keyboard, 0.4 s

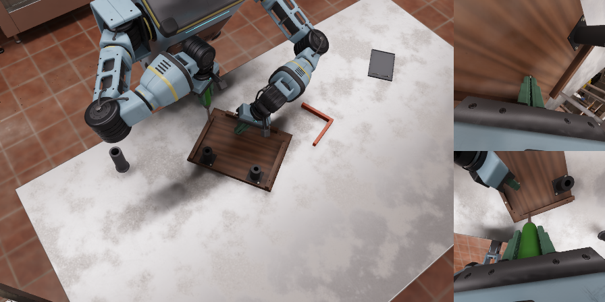R -59 1014 761, 6 100 1, -52 4 -86, 33. L 51 1171 731, -50 87 -3, -87 -50 0, 1. Base. Camera 1961, 1 88 48, 100 -1 0

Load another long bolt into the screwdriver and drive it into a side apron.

R> x33 L> x1
